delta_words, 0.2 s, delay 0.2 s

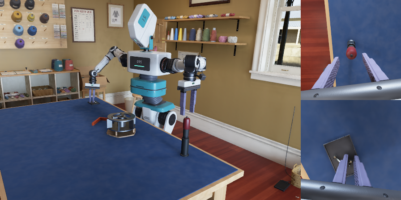R -528 603 2159, -5 99 -15, -99 -7 -10, 17. L 201 375 1194, 0 100 0, -73 0 -68, 66. Base. Camera 622, 1 26 97, 100 -3 0

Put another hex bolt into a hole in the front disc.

R right 0 close 17
